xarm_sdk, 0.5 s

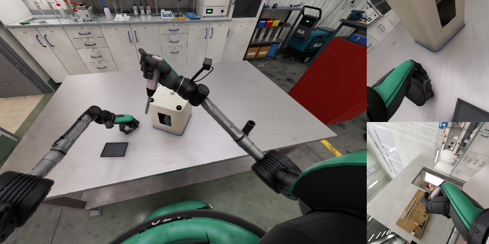R 496 34 415, -21 88 42, 98 17 13, 0, tips 36 65 102, 20 36 70, 6 35 70, -9 30 68, -21 28 67. L 573 164 -5, -15 -11 -98, -60 80 0, 3, tips 18 -34 106, 18 -61 108, 7 -43 74, -10 -40 66, -21 -39 59. Base. Camera 115 -18 574, 62 -15 -77, -22 -98 2
right.set_servo_cartesian([496.0, 34.4, 414.9, 16.7, -63.9, -94.9])
right.set_gripper_position(0)
right.move_thumb(36.3, 65.3, 101.8)
right.move_index(19.9, 36.5, 70.1)
right.move_middle(5.6, 34.7, 70.2)
right.move_ring(-8.8, 29.5, 67.6)
right.move_little(-20.8, 28.1, 66.7)
left.set_servo_cartesian([573.4, 164.0, -4.5, -179.8, -10.8, -143.5])
left.set_gripper_position(26)
left.move_thumb(17.8, -33.9, 106.2)
left.move_index(18.2, -60.6, 107.6)
left.move_middle(6.6, -43.2, 73.6)
left.move_ring(-9.8, -40.4, 66.3)
left.move_little(-21.4, -38.9, 59.3)
base.move(0.0, 0.0, 0.0)

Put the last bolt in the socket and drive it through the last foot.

right.set_servo_cartesian([495.8, 34.6, 415.6, 16.9, -64.1, -95.1])
right.move_thumb(34.1, 72.2, 97.7)
right.move_index(21.1, 42.5, 52.6)
right.move_middle(4.6, 42.7, 56.2)
right.move_ring(-10.1, 39.5, 49.7)
right.move_little(-22.9, 40.1, 46.7)
left.set_servo_cartesian([572.6, 164.1, -8.8, -179.8, -10.8, -143.5])
left.set_gripper_position(1)
left.move_thumb(17.5, -36.6, 104.8)
left.move_index(18.1, -57.2, 106.4)
left.move_middle(6.6, -43.2, 72.6)
left.move_ring(-9.8, -40.4, 64.3)
left.move_little(-21.4, -38.9, 58.3)
base.move(0.1, 0.0, 0.0)
